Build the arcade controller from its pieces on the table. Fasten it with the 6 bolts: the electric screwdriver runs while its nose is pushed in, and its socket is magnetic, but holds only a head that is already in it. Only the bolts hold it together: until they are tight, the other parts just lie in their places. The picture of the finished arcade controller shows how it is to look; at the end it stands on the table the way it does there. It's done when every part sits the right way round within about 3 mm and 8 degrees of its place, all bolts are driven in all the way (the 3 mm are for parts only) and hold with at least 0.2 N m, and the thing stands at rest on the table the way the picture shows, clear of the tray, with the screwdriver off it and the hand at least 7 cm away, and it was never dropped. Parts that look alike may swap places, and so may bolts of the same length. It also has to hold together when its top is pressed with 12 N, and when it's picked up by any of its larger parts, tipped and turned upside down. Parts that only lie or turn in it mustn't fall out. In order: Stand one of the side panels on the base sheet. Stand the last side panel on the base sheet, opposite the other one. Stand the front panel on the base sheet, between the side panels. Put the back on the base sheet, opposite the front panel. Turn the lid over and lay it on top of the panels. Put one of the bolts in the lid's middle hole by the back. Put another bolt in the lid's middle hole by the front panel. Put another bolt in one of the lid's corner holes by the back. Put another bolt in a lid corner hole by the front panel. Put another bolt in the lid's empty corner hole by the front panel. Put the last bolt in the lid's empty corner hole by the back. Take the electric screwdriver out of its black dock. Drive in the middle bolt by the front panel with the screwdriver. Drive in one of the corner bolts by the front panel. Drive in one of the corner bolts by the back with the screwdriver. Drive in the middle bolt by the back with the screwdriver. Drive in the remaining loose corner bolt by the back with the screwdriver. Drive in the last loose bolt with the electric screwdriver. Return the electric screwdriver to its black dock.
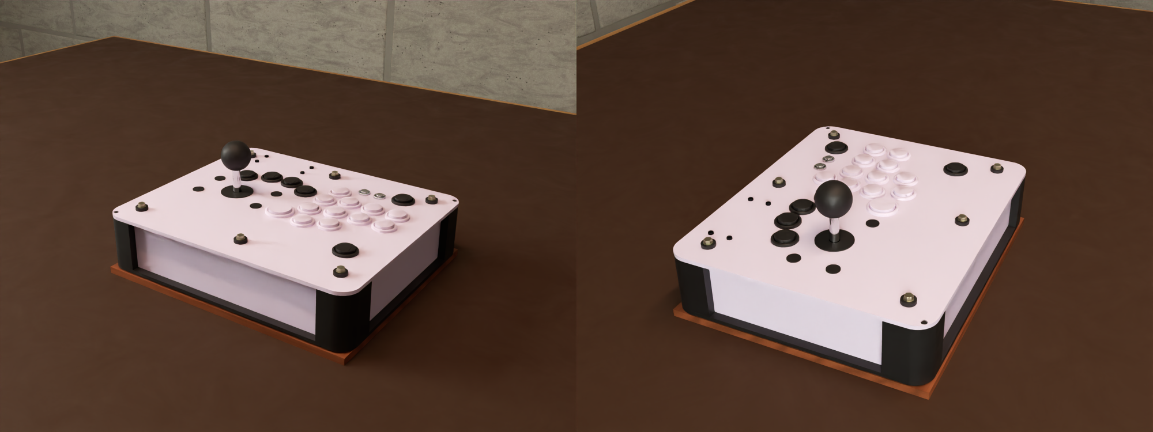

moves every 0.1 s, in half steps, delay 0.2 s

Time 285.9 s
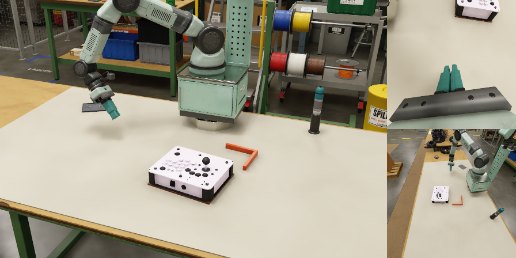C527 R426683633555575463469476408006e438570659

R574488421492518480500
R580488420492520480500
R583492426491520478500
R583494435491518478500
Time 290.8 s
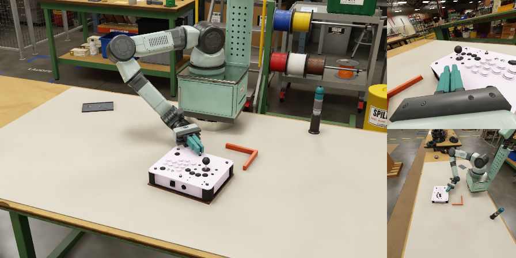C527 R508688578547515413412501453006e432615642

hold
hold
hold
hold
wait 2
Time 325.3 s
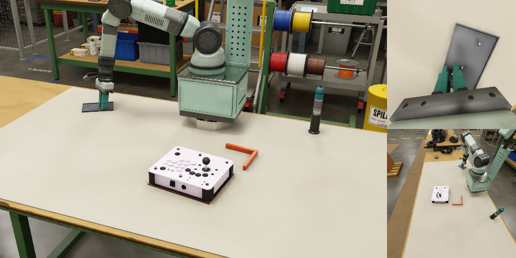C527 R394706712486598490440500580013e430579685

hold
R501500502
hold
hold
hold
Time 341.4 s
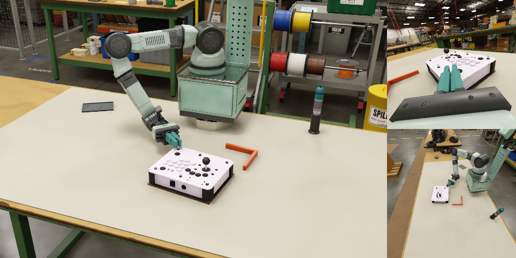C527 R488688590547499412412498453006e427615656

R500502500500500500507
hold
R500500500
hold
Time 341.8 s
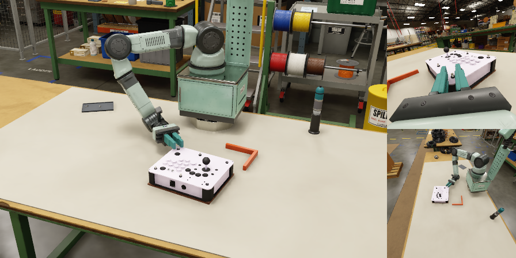C527 R488689590547499412412498453015e427616655

hold
R500496500
R499488498
R492482502501500502500
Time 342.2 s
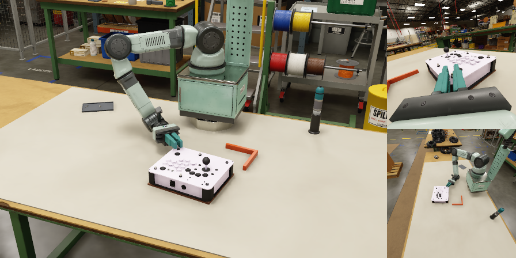C527 R488689590547499412412498453013e427616655

R484480508502500508500
R471480517503498514500
R456484525507496521500
R443494534509494527500
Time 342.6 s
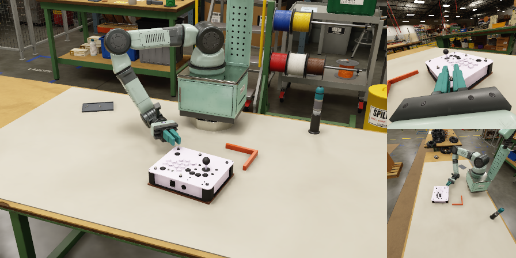C527 R485685591547502412412495453013e427611656

R433506539509492531500
R426512545509490536500
R425512550510490537500
R424510553511488535500
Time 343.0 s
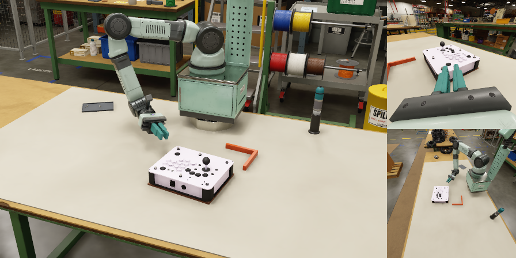C527 R473685599549518415417480448013e428597659

R425510552510486533500
R424512553509486536500
R425514552511484535500
R424514557512484532500
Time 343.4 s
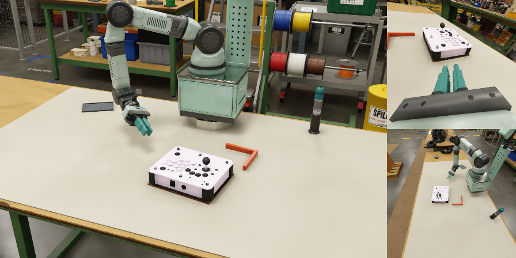C527 R456687610550537421430464439013e430585662

R421512561510482533500
R423510564509480531500
R425512568511480530500
R427514572513480529500
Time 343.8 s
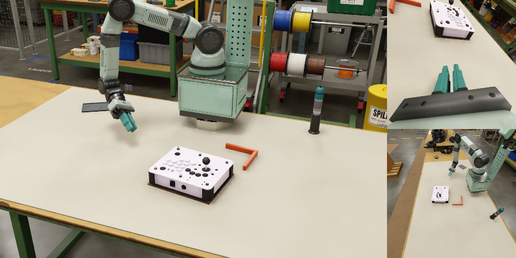C527 R440690623548555431449454428013e432579664

R426514574513478529500
R429512577513476529500
R432510578512476528500
R432510582511474526500
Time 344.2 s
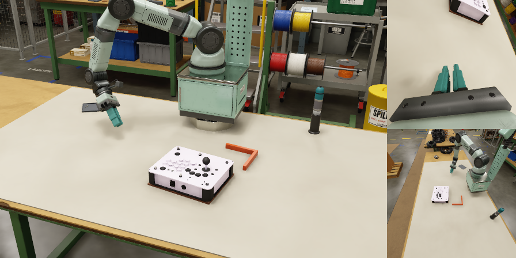C527 R424693638544570444472452417013e432577666

R431512585513474525500
R432514587515474524500
R437514591515472524500
R437510596514472522500
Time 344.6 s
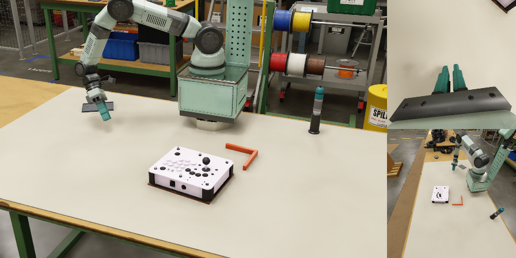C527 R409695656538583459498457410013e431579669

R439504595515472521500
R443506595516470519500
R447510595516470519500
R451512593516470519500e491522514
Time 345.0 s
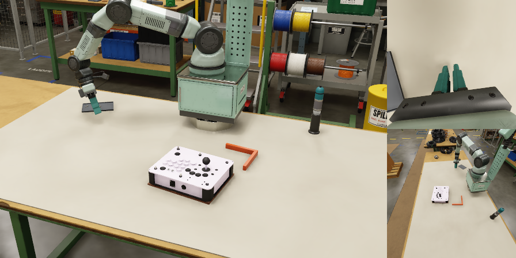C527 R395697677531592476524468408013e430582673

R452510595517470516500
R455508595519470515500
R456506599519470515500
R460510593515472512500
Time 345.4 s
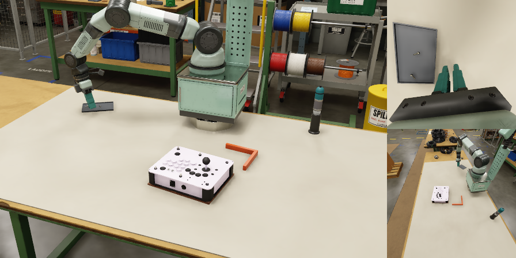C527 R385699697523597493547483413013e428587677

R472518577514478509500
R482524557511484508500
R490524537507488505500
R494522519
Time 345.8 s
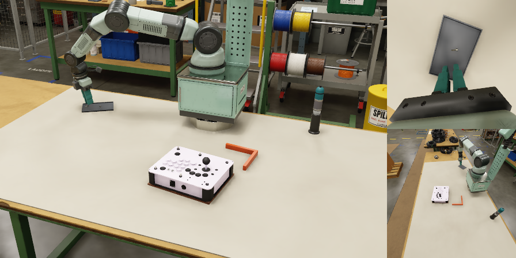C527 R378702716515599508563497422013e426592682

R497518508503498501500
R499512503
R499506498
R500504500
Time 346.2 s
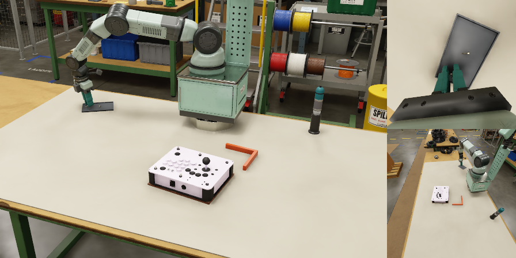C527 R377706719513598511566500425013e425596684

hold
R500502500
hold
R500502500
hold
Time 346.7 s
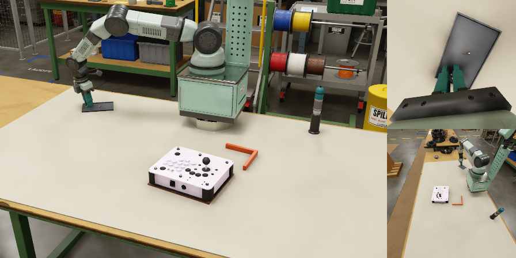C527 R376707719513599511566500425013e425597684

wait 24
R500502500500500500487
hold
hold
hold
R502498499
